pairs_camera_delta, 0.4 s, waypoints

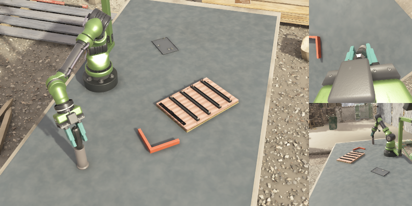R -278 137 1440, 31 90 30, -80 42 -44, 34. Camera 1203, -2 -75 -66

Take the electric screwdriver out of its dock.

position x=+0 y=-19 z=-17 rotation rx=+0.1 ry=+0.1 rz=-0.1 grip=-34
